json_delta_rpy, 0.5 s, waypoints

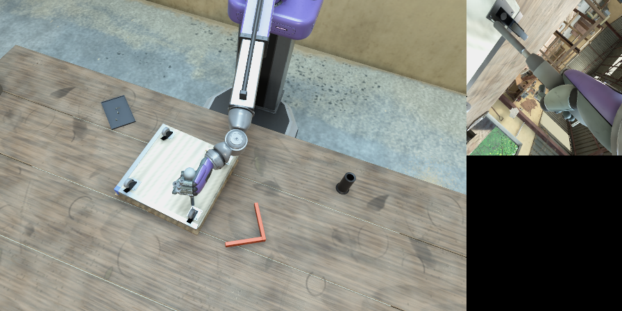R 888 -6 204, 42 -91 -5, 89 42 -19, 0, tips 35 65 102, 19 32 74, 6 29 74, -8 26 68, -20 27 70. Base. Camera 1275 283 1107, -51 -14 -85, -35 94 5

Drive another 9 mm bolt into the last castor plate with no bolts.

{"arm": {"position": {"x": 4.0, "y": 0.4, "z": -5.4}, "rotation": {"roll": 0.3, "pitch": 0.2, "yaw": 0.0}, "thumb": {"thumb_x": -1.2, "thumb_y": 1.5, "thumb_z": -0.6}, "index": {"index_x": 0.5, "index_y": -0.3, "index_z": -1.5}, "middle": {"middle_x": -0.2, "middle_y": 0.0, "middle_z": 0.6}, "ring": {"ring_x": -0.2, "ring_y": 2.9, "ring_z": -16.0}, "little": {"little_x": 2.0, "little_y": -1.0, "little_z": -19.0}}}
